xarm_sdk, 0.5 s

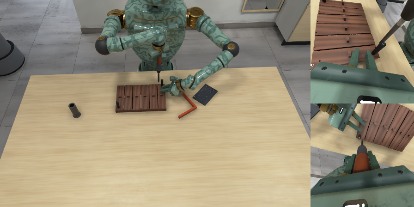R 382 9 213, 0 0 -100, 51 -86 0, 34. L 449 35 50, -27 -75 -60, -94 33 0, 20. Base. Camera 1361 -21 1190, -58 0 -82, 2 100 -1
right.set_servo_cartesian([382.3, 8.6, 213.0, 179.9, 0.1, 30.4])
right.set_gripper_position(263)
left.set_servo_cartesian([449.4, 35.3, 50.4, 179.7, -53.3, -109.3])
left.set_gripper_position(156)
base.move(0.0, 0.0, 0.0)

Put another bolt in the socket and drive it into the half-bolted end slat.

right.set_servo_cartesian([388.1, 9.2, 208.2, 179.8, 0.0, 30.4])
right.set_gripper_position(0)
left.set_servo_cartesian([449.2, 35.2, 50.5, 179.7, -53.3, -109.3])
base.move(0.0, 0.1, 0.0)
